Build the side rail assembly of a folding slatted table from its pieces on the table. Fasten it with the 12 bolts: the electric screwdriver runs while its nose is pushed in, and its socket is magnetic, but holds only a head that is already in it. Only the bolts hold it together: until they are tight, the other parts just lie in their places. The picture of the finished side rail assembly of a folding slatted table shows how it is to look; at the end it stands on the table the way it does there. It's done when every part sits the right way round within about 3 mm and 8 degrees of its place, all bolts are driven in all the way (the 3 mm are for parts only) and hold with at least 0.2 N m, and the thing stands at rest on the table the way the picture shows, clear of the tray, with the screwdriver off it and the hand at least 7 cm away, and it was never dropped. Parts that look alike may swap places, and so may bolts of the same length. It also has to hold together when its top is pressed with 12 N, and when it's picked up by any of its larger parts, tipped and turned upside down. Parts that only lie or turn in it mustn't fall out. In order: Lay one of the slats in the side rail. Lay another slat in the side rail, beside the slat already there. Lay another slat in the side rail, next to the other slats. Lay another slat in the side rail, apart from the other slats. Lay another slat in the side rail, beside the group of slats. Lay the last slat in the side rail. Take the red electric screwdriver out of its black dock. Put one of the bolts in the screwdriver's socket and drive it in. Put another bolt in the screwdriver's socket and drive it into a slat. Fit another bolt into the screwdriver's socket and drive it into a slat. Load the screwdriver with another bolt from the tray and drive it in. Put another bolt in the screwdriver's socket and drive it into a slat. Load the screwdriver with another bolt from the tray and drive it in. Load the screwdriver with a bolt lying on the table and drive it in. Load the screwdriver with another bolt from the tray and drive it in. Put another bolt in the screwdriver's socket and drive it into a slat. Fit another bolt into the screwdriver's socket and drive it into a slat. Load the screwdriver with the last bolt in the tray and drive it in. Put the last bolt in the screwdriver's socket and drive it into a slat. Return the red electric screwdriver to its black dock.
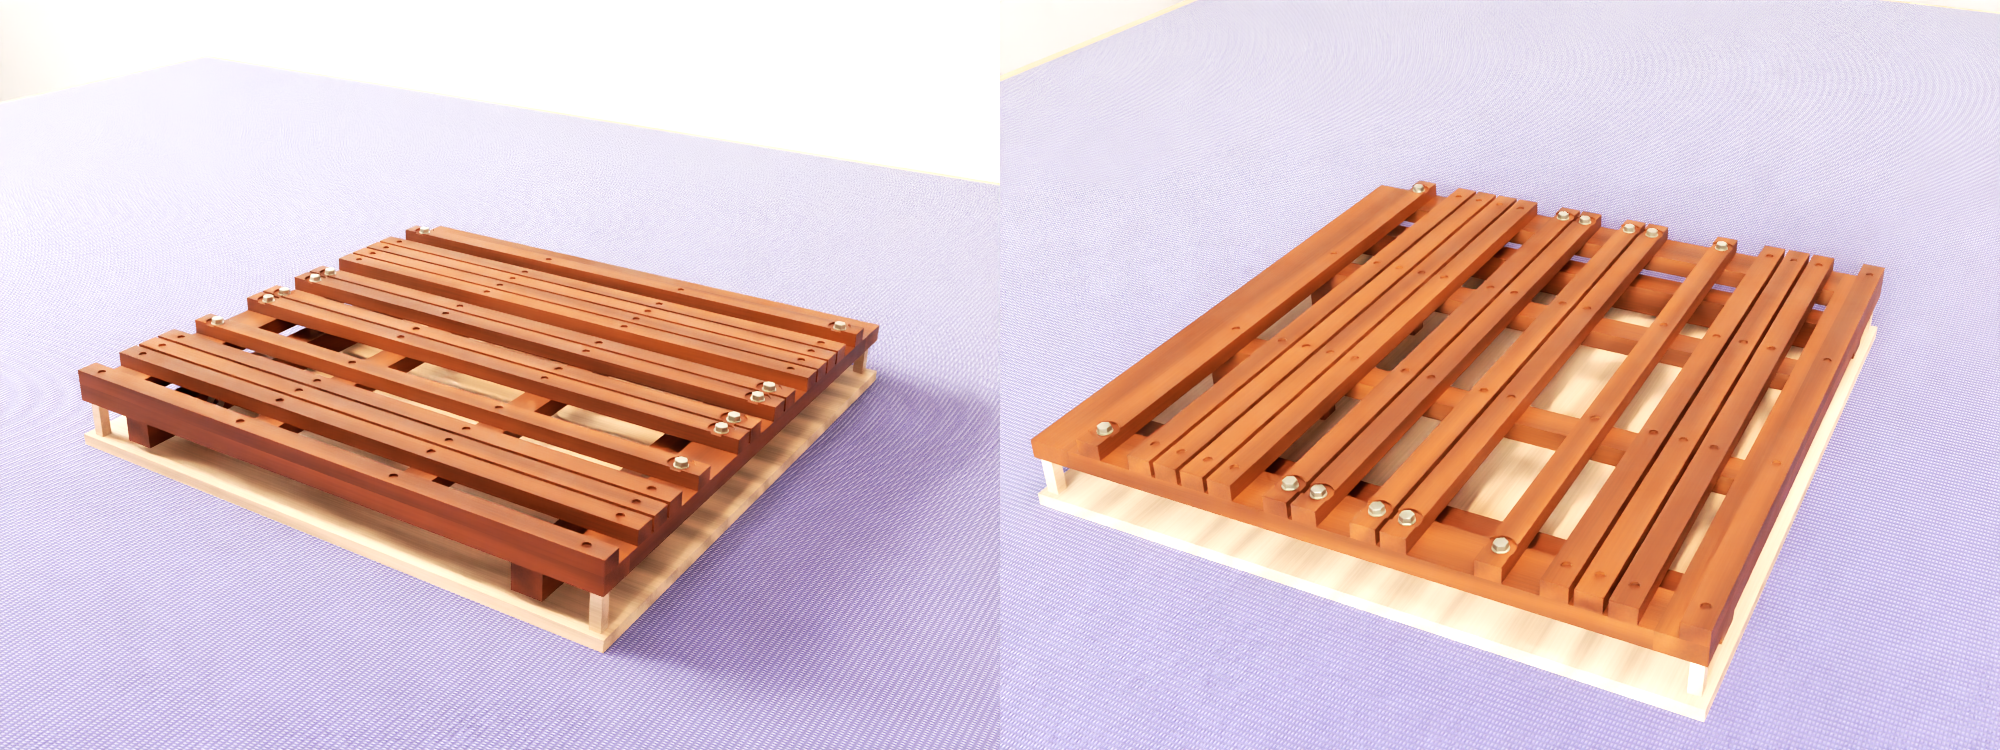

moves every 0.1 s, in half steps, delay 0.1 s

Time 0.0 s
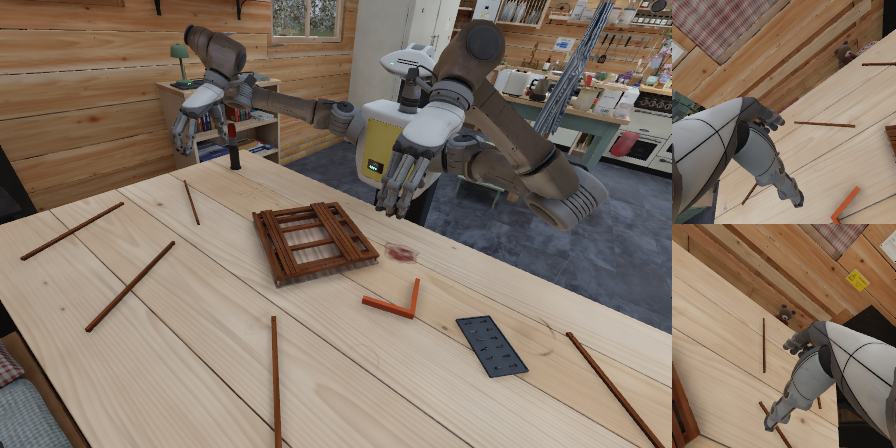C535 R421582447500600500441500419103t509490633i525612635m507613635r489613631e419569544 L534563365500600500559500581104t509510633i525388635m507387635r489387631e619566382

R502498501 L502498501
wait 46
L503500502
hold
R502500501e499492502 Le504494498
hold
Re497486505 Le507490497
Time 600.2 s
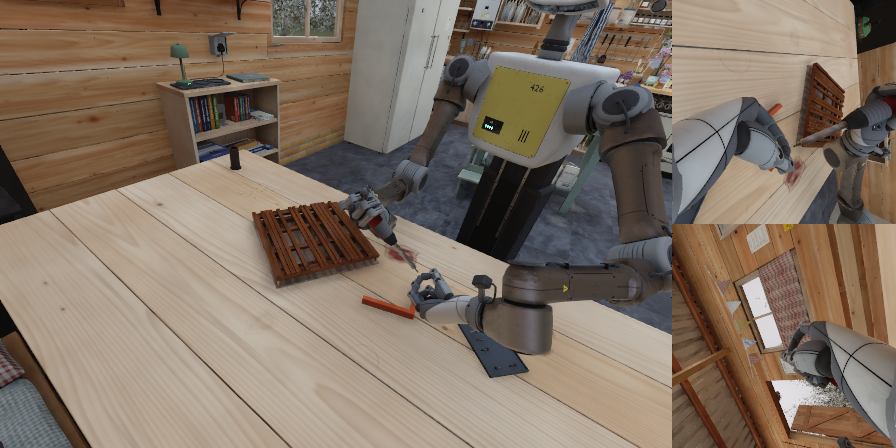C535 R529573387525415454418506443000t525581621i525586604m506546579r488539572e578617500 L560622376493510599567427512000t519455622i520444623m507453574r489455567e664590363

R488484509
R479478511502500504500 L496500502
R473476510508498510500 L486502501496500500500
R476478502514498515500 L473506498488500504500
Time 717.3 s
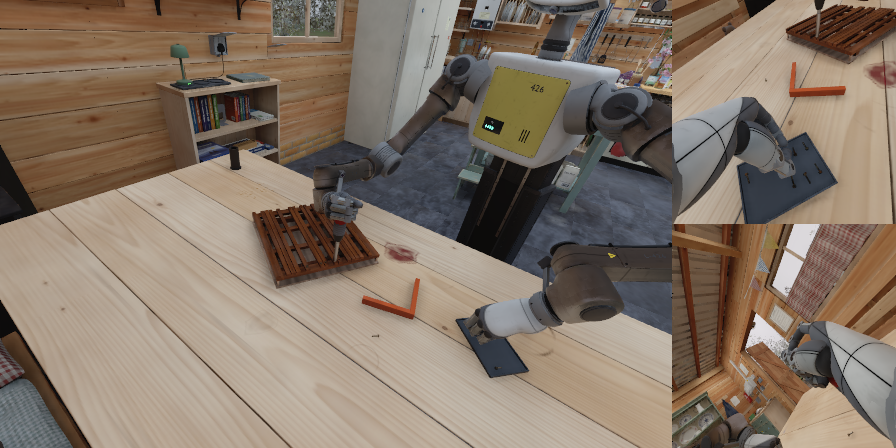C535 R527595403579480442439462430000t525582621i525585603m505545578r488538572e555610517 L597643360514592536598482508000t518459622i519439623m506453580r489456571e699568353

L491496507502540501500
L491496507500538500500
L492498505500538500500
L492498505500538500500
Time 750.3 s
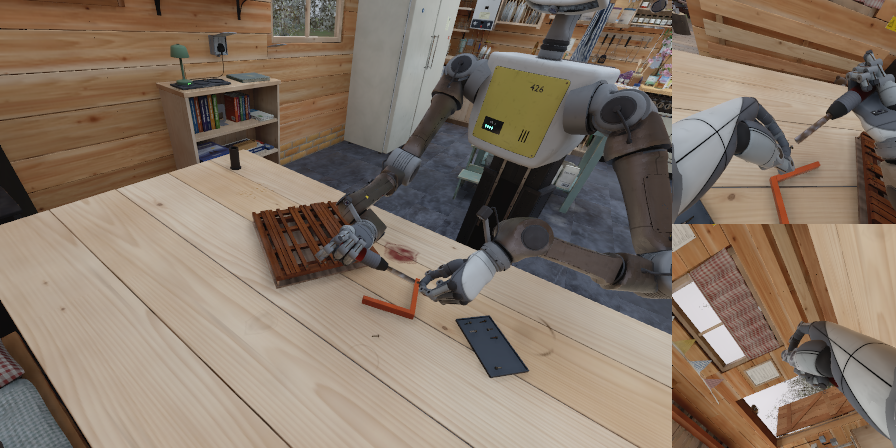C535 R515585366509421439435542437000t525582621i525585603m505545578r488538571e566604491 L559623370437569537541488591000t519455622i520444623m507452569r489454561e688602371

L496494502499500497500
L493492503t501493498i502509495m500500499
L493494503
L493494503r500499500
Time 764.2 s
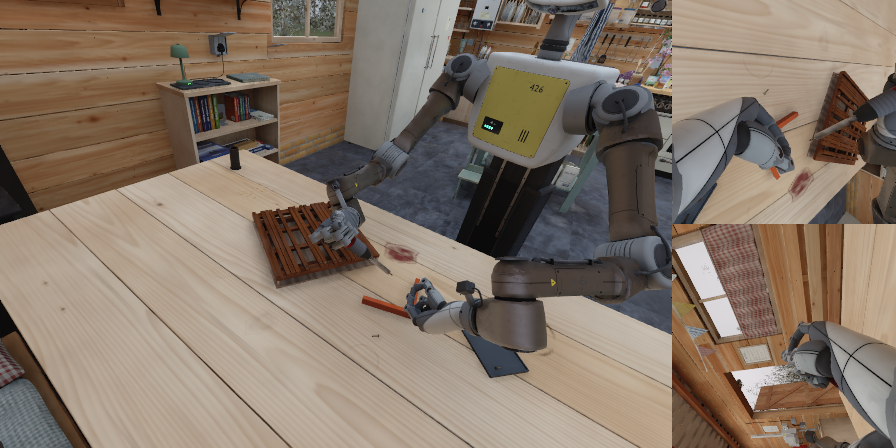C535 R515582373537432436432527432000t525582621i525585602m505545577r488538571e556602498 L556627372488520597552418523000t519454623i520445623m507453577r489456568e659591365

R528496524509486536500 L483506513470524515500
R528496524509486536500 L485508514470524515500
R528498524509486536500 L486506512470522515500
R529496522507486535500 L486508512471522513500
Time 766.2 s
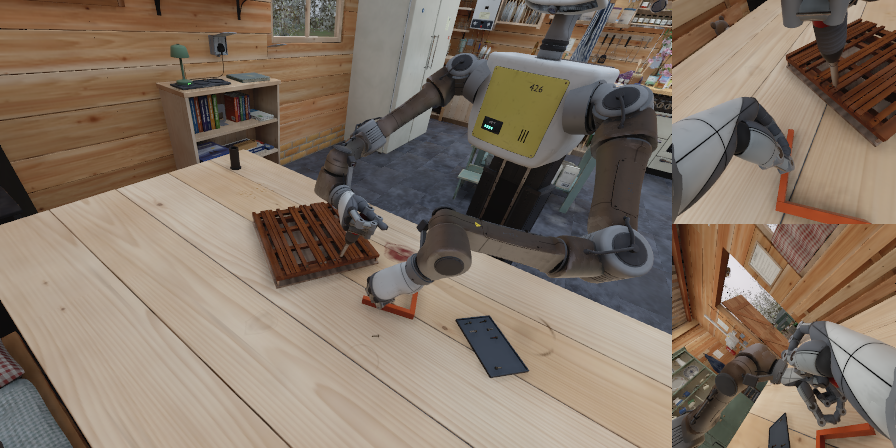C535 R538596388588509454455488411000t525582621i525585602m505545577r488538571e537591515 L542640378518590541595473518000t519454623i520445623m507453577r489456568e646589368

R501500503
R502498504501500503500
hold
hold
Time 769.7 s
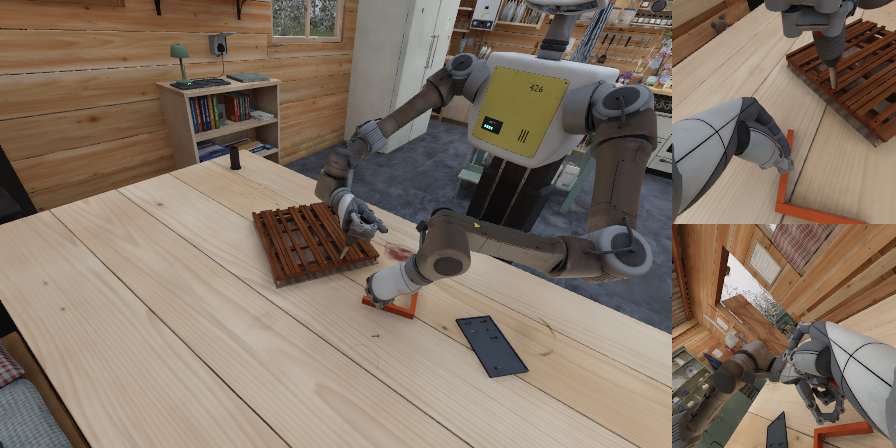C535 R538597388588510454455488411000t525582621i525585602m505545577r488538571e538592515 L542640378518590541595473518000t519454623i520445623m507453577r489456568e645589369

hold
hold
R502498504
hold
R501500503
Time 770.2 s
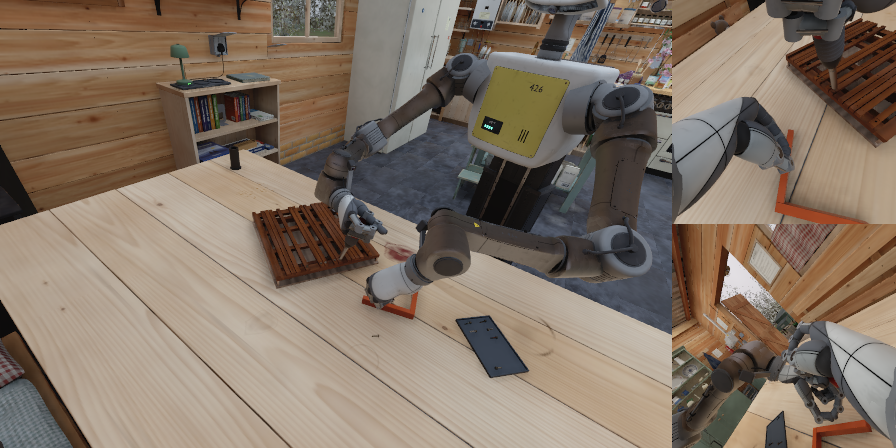C535 R538598388588510454455488411000t525582621i525585602m505545577r488538571e538592515 L542640378518590541595473518000t519454623i520445623m507453577r489456568e645589369

hold
R500498504
R498496511497500498500
R495492516492500498500r499502495
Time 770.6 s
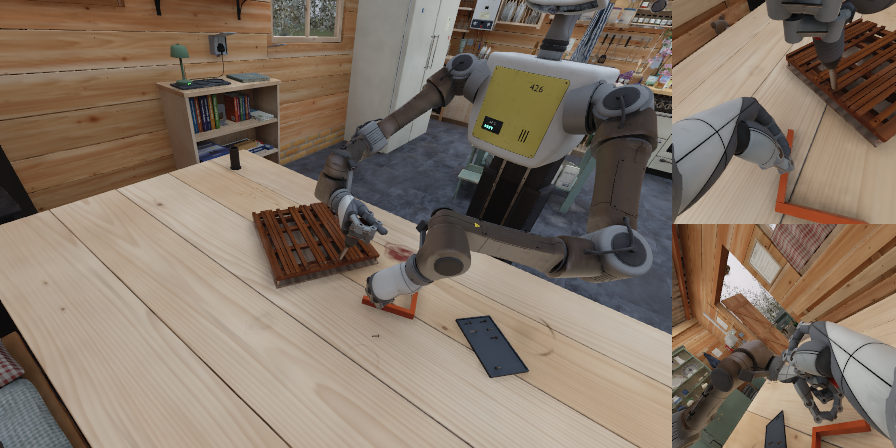C535 R538598388588510454455488411000t525582621i525585602m505545577r488538571e538592515 L542640378518590541595473518000t519454623i520445623m507453577r489456568e645589369

R492488525487500495500
R487482534480500490500
R484482542477500488500
R483484544474500489500
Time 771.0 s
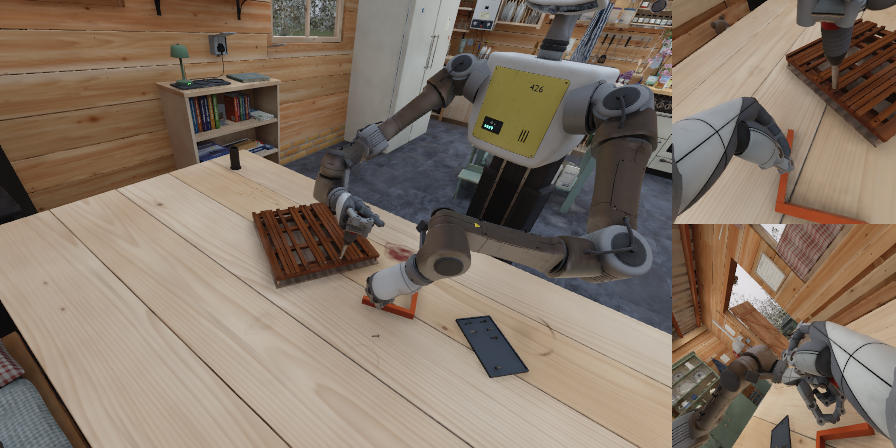C535 R536595394589500454454480413000t525582621i525585602m505545577r488538571e542597517 L542640378518590541595473518000t519454623i520445623m507453577r489456568e645589369

R483486544476500490500e521524501
R483488544477500488500
R484486539478498489500
R487490534482498491500
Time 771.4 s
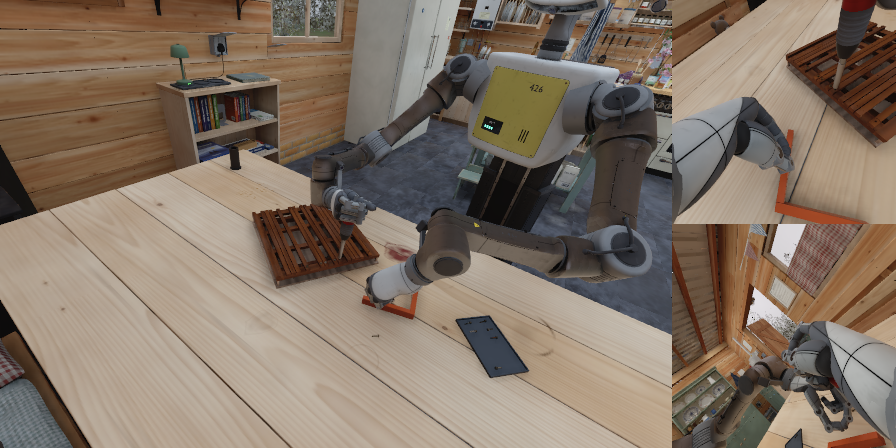C535 R532592402588485454452470418000t525582621i525585602m505545577r488538571e546603519 L542640378518590541595473518000t519454623i520445623m507453577r489456568e645590369

R492492525487500495500
R497498517492500498500
R499498509496498500500
hold
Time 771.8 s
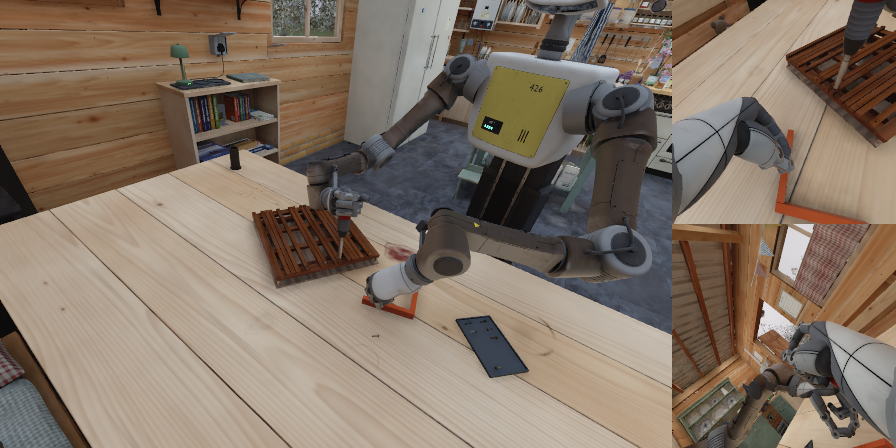C535 R530591407587478456451465420000t525582621i525585602m505545577r488538571e548605519 L542640378518590541595473518000t519454623i520445623m507453577r489456568e645589368

hold
hold
hold
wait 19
R502500501
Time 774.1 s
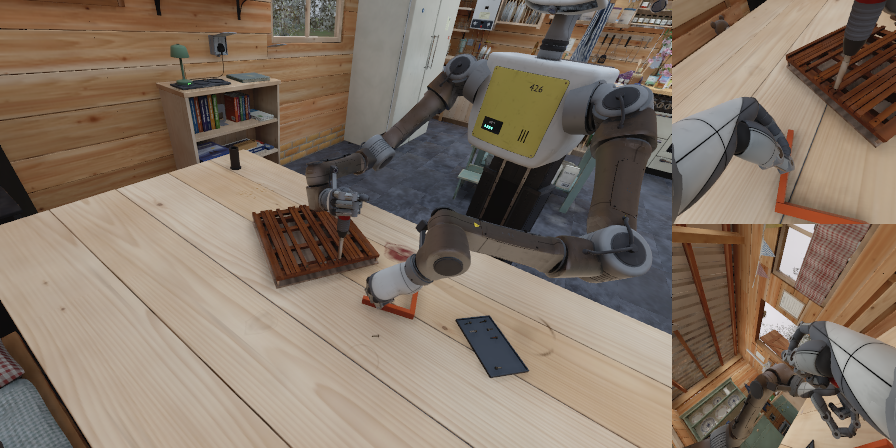C535 R530592407587478457451465420000t525582621i525585602m505545577r488537571e548604518 L542640378518590541595473518000t519454623i520445623m507453577r489456568e645589369

R502504501
R502506504
R502508504
R501508503
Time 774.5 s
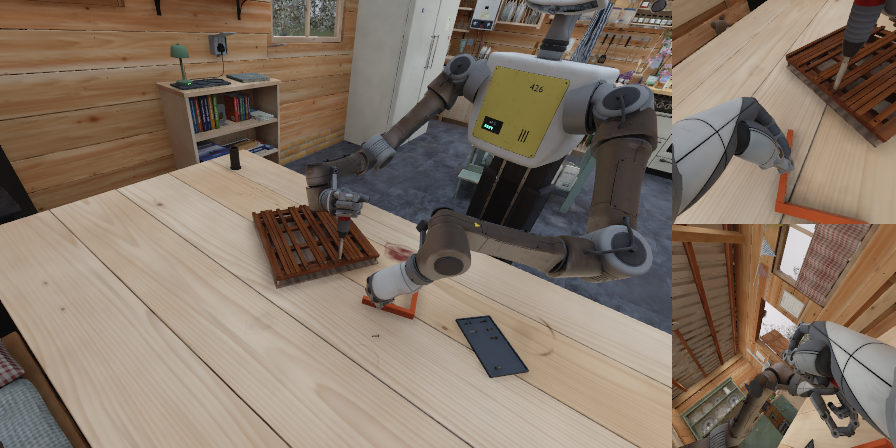C535 R530592407588478457452464420000t525582621i525585602m505545577r488538571e548604518 L542640378518590541595473518000t519454623i520445623m507453577r489456568e645589369

R499508502
R499508502
hold
R501506503
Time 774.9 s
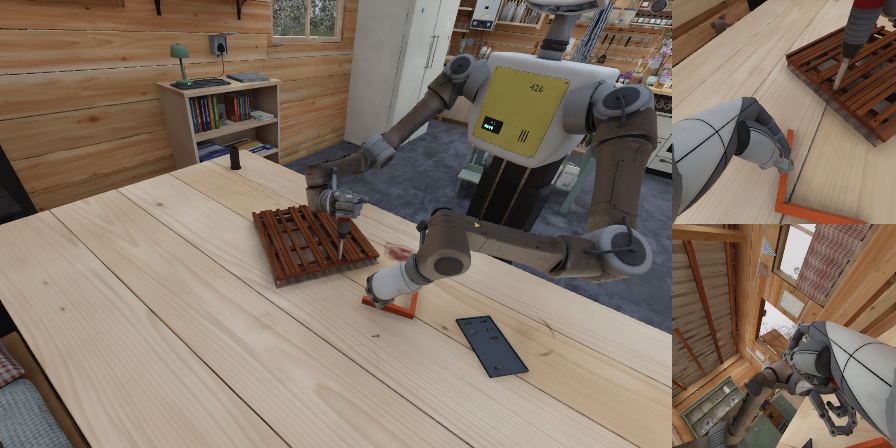C535 R530593407588479457452464420000t525582621i525585602m506545577r488537571e548604518 L542640378518590541595473518000t519454623i520445623m507453577r489456568e645589369

hold
hold
R501506503e527516479
R501508503
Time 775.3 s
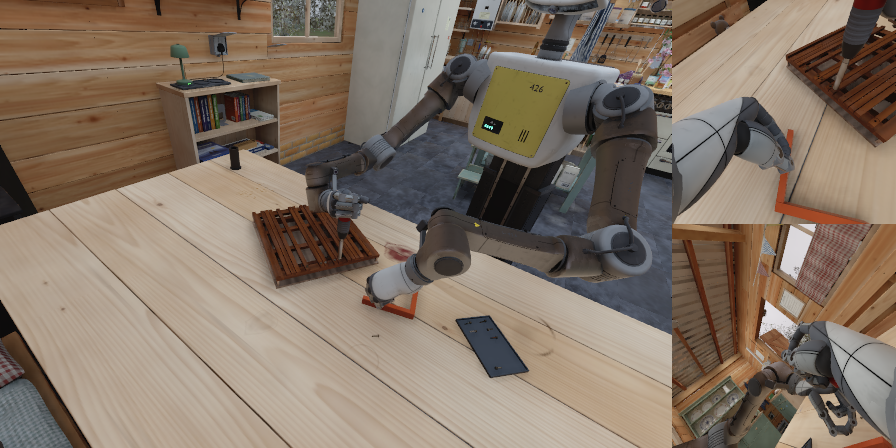C535 R530593407588479457452464420000t525582621i525585602m506545577r488537571e548604518 L542640378518590541595473518000t519454623i520445623m507453577r489456568e645589369

hold
hold
R498508503
hold
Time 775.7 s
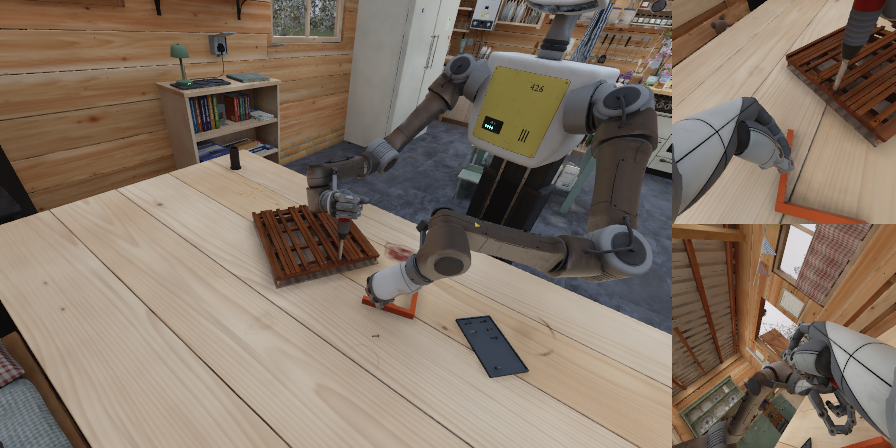C535 R530593407588479457452464420000t525582621i525585602m506545577r488537571e551606516 L542640378518590541595473518000t519454623i520445623m507453577r489456568e645589369

L507498500500502500500
L522500494499508502500
L535502488499518502500
L539500489502528501500
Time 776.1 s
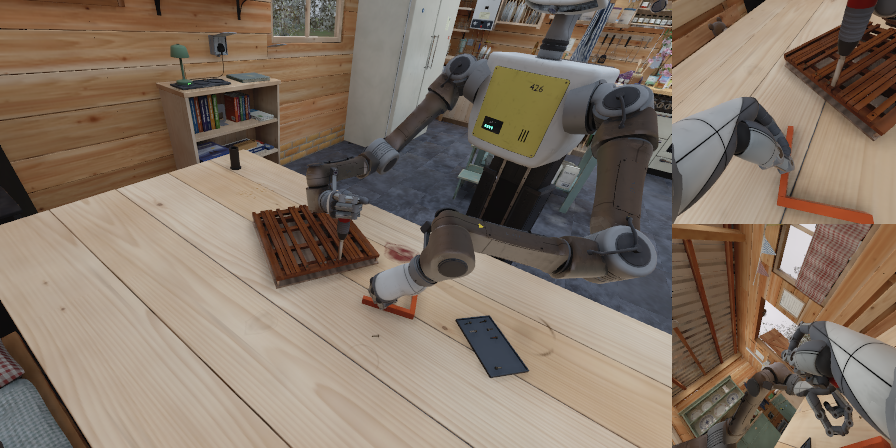C535 R530594407588479457452464420000t525582621i525585602m506545577r488537571e551606515 L545641377519590539595474514000t519454623i520445623m507453577r489456568e647589368

R501508503 L539496489501534503500
L537496489501538503500
L537496489501538503500
L536496491502538501500
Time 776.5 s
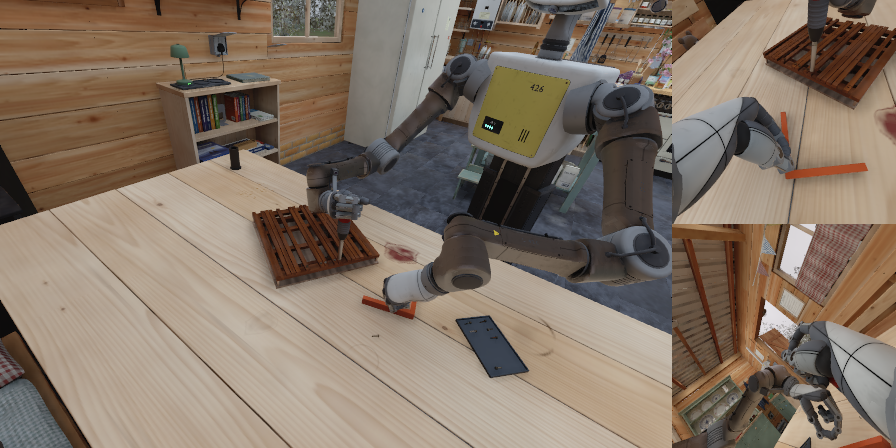C535 R530594407588479457452464420000t525582621i525585602m506545577r488537571e552606515 L554640374527590533596476486000t519454623i520445623m507453577r489456568e652586364

L536496491502538501500
R498508503 L534494490502540501500
L534494490502540504500t500498499i500501500
L536494491502538504500t500500499i500499500m499500502r500500501
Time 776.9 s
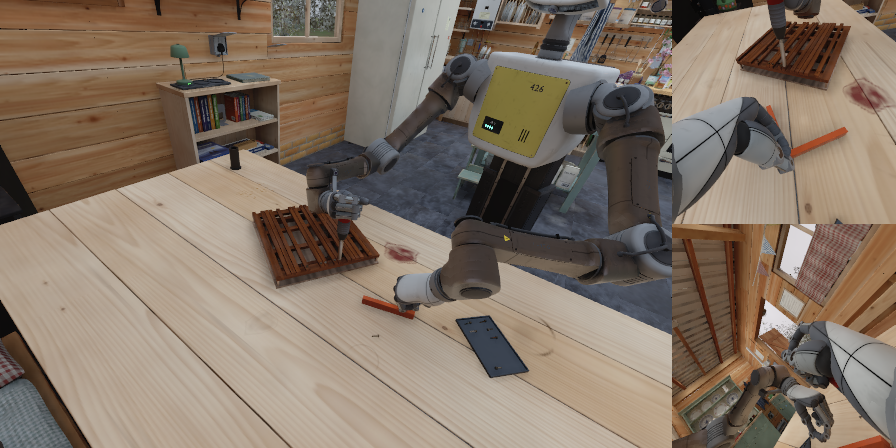C535 R530594407588479457452464420000t525582621i525585602m506545577r488537571e552606515 L561640372533591526590478462000t519454623i520445623m507453577r489456568e652584363

Ri500493498 L536496491502538501500t500501499i500498500r500500502
R500506504 L536494491502538501500t499505500i499495500m500500502r500501503
L535494493501538503500m500500502
L535494493501538503500r500500501
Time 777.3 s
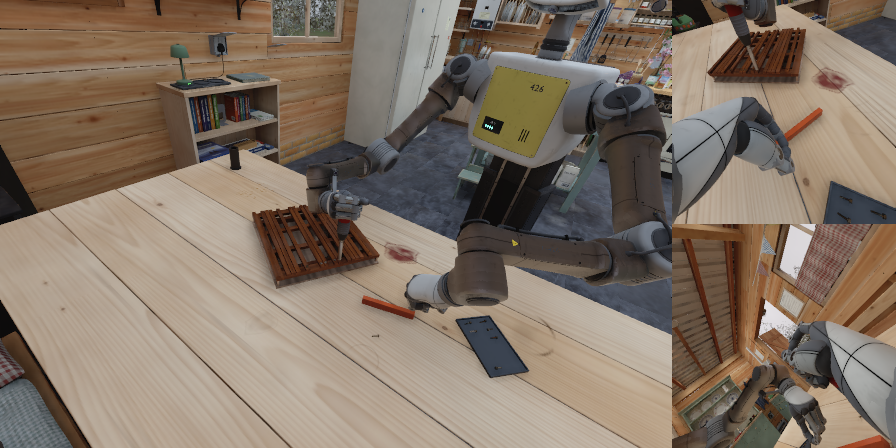C535 R530594407588479457452464420000t525582621i526585602m506545577r488537571e552606515 L570639369537592516574481436000t518458622i519440624m507453579r489457571e653582361

R500508504 L535494493502538501500
L536494491500538500500
L537494492499538502500
L537494492501538503500
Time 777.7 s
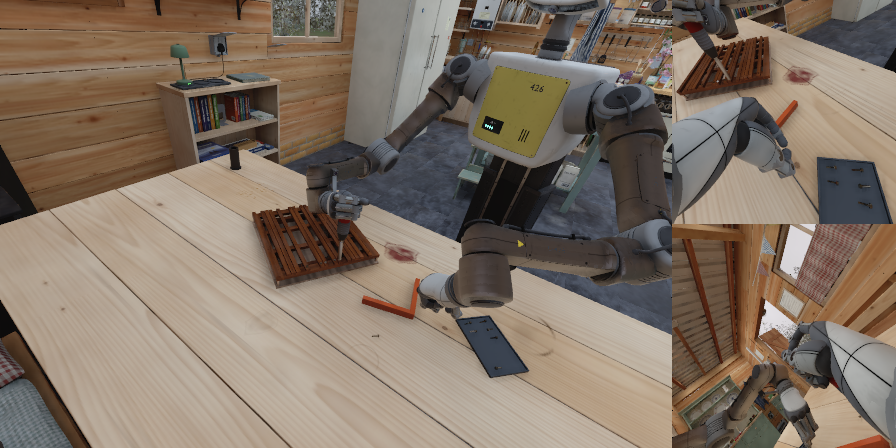C535 R530594407588479457452464420000t525582621i526585602m506545577r488537571e552606515 L576638367538592506557482420000t518459623i519439624m507453580r489456571e653580360

L537498492502538501500
L537500492502540501500
R498508503 L537504492502538501500
L536510494502538501500
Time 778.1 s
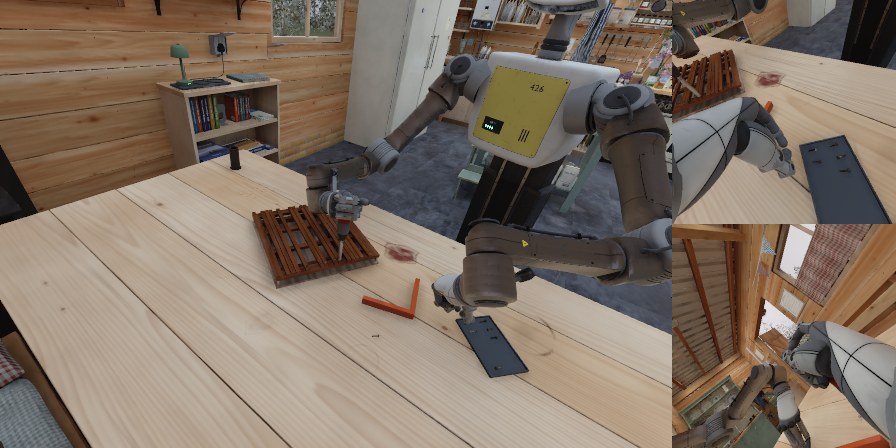C535 R530594407588479457452464420000t525582621i526585602m506545577r488537571e552606515 L585638365536593496529484406000t518459623i519439624m507453580r489456571e656579358

L534518494499538502500
L525530497499534502500
L515534498500528500500
L506530501500516500500
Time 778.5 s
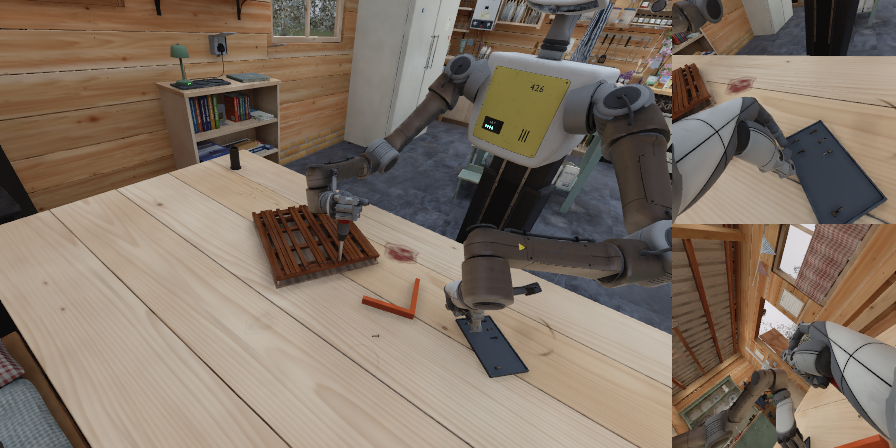C535 R530594407588479457452464420000t525582621i526585602m506545577r488537571e552606515 L591644363533594487505485401000t518459623i519439624m507453580r489456571e656580359

L501520503
L501514503500502500500
L501508503
R500506504499502497500m500501496 L501504503
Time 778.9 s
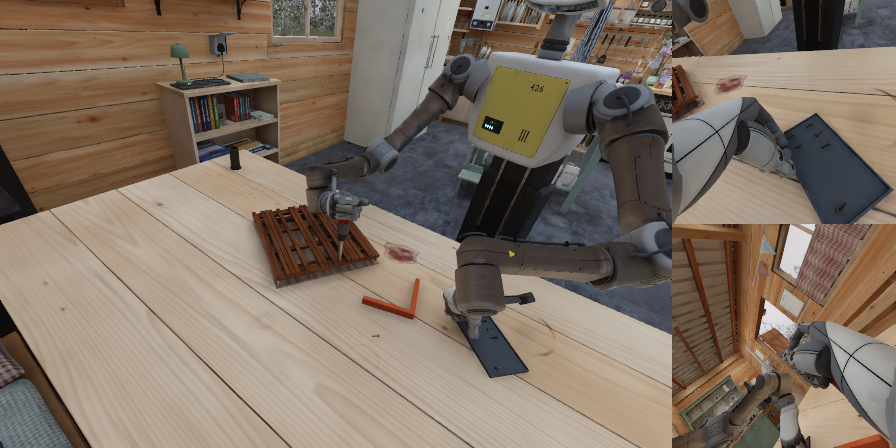C535 R530594407588479457453464420000t525582621i526585602m506545577r488537571e551606515 L591648363532594487502485401000t518459623i519439624m507453580r489456571e655582360

L499504502
L500502500
L502500501
R501508503
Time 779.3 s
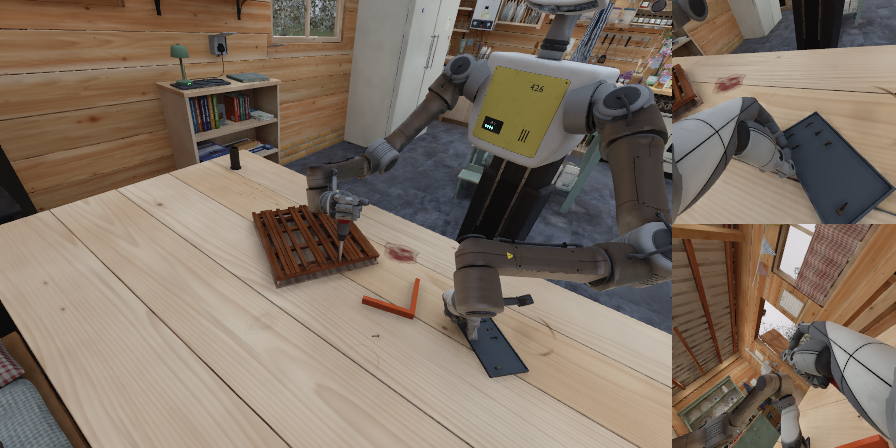C535 R530594407588479457452464420000t525582621i526585602m506545577r488537571e552607515 L591649363532594486502485401000t518459623i519439624m507453580r489456571e655582360

hold
hold
R498508503
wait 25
L503502502
L511504502
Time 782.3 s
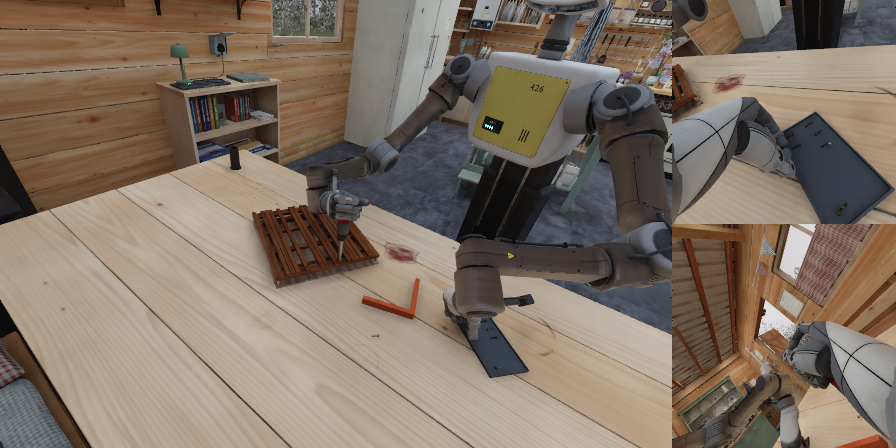C535 R530595407588480456452464420000t525582621i526585602m506545577r488537571e552607515 L591649363532594486502485401000t518459623i519439624m507453580r489456571e655582360

L516508500e510498494
L518508501
L511508502
L503508502
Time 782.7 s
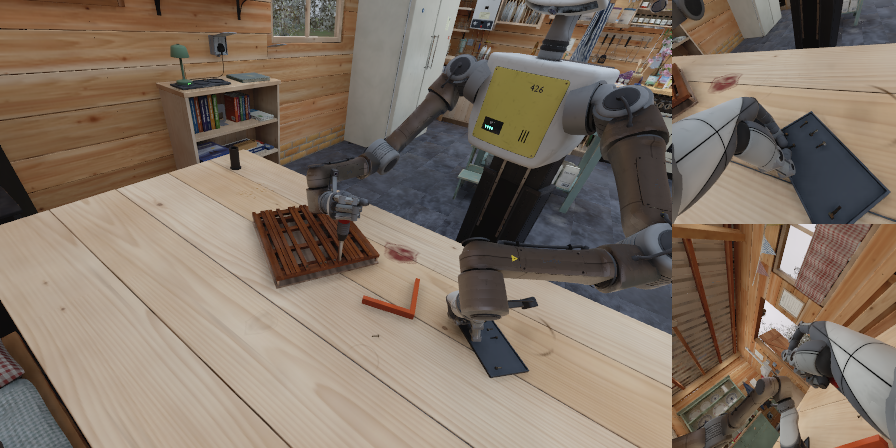C535 R530595407588480457452464420000t525582621i526585602m506545577r488537571e552607515 L594651363532594486502485401000t518459623i519439624m507453580r489456571e658582359

L501508503
L501506503
L502506501
hold
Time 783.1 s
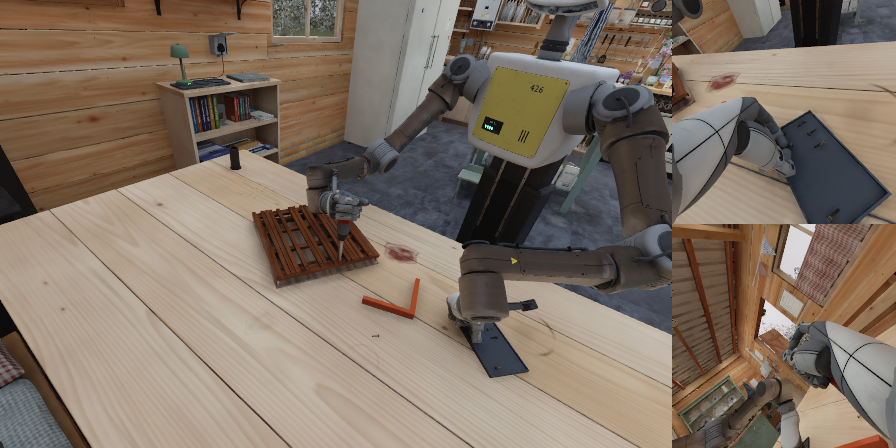C535 R530595407588480456452464420000t525582621i526585602m506545577r488537571e552607515 L594652363532594487502485401000t518459623i519440623m507453580r489456571e658583360

L501506498
L501504494i499498502
L502504492497500501500i499497502
L503506490
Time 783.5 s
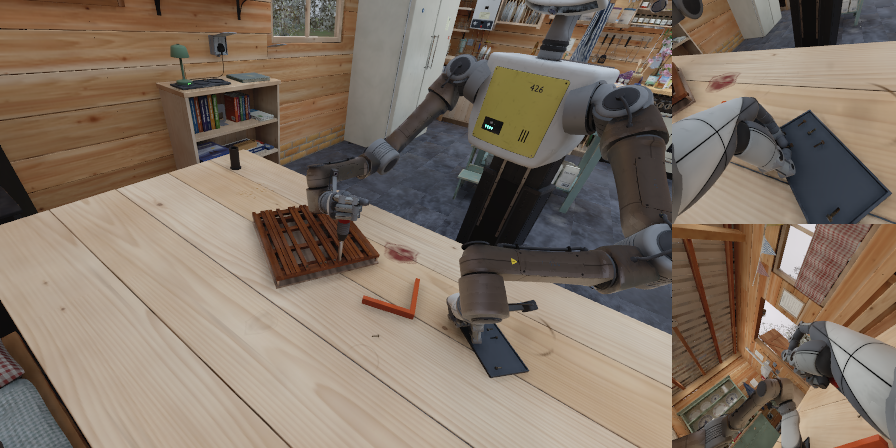C535 R530595407588480457452464420000t525582621i526585602m506545577r488537571e552607515 L594652363532594487502485401000t518459623i519440623m507453580r489456571e658582360

L503506490
L502506489i499497502
L501506491
L502504492i499496503
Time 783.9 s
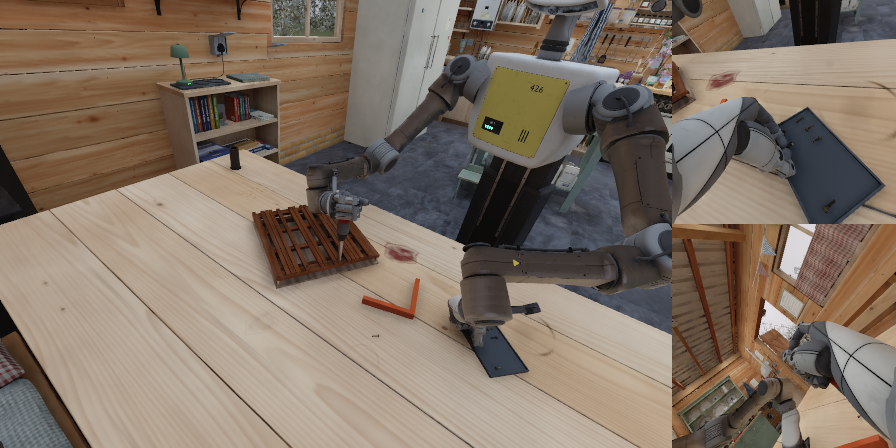C535 R530595407588480457452464420000t525582621i526585602m506545577r488537571e552607515 L594652361532594486502485401000t518459623i519440623m507453580r489456571e658582359

L502506492
L503506495t500499500i499498502
Lt501495500i500503501
L503506499i500504501
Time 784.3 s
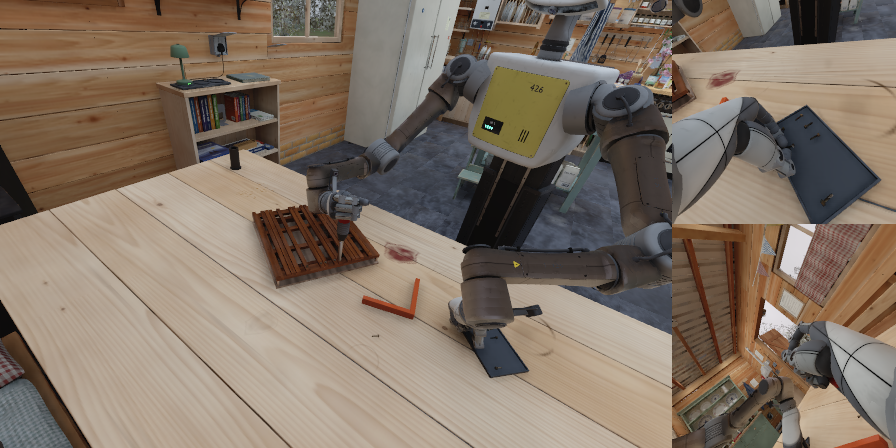C535 R530595407588480457452464420000t525582621i526585602m506545577r488537571e552607515 L594652360532594486502485401000t518459623i519440623m507453580r489456571e657582359

Li500503501
Lt500497499i500501500
Lt501493498i501504498m500500497r500500497
hold
